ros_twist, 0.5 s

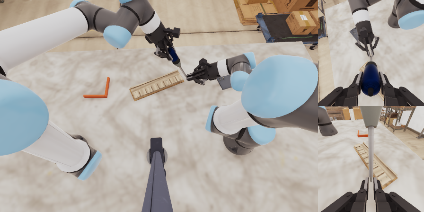R 386 -202 114, 14 80 -58, 98 -18 0, 10. L 409 -82 280, -9 -51 -86, -92 37 -12, 36. Camera -100 -3 841, 41 -2 -91, -6 -100 0

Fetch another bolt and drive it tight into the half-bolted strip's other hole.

right_twist: {linear: {x: -0.003, y: -0.035, z: 0.019}, angular: {x: -0.02, y: 0.01, z: -0.01}}
right_gripper: {position: 0.010}
left_twist: {linear: {x: 0.003, y: 0.013, z: -0.004}, angular: {x: 0.00, y: 0.00, z: 0.00}}
left_gripper: {position: 0.026}
